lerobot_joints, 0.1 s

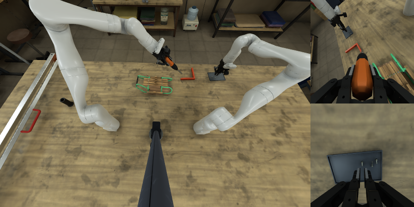R joints -57 72 -75 85 70 78 155, 551 -543 52, 0 0 -100, 2 100 0, 9. L joints -14 47 -68 96 15 33 79, 479 -70 250, 1 -69 -72, -84 39 -39, 33. Camera -101 2 803, 41 1 -91, 3 -100 0
{"right_j1.pos": -56.8, "right_j2.pos": 71.8, "right_j3.pos": -75.3, "right_j4.pos": 85.2, "right_j5.pos": 70.4, "right_j6.pos": 77.6, "right_j7.pos": 155.0, "right_grip.pos": 10, "left_j1.pos": -14.2, "left_j2.pos": 47.0, "left_j3.pos": -67.9, "left_j4.pos": 95.9, "left_j5.pos": 14.8, "left_j6.pos": 32.7, "left_j7.pos": 79.0, "left_grip.pos": 39}

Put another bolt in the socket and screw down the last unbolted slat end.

{"right_j1.pos": -56.9, "right_j2.pos": 72.4, "right_j3.pos": -74.9, "right_j4.pos": 85.6, "right_j5.pos": 71.0, "right_j6.pos": 77.0, "right_j7.pos": 155.6, "right_grip.pos": 11, "left_j1.pos": -14.4, "left_j2.pos": 47.1, "left_j3.pos": -68.1, "left_j4.pos": 96.0, "left_j5.pos": 14.7, "left_j6.pos": 32.6, "left_j7.pos": 79.2, "left_grip.pos": 27}
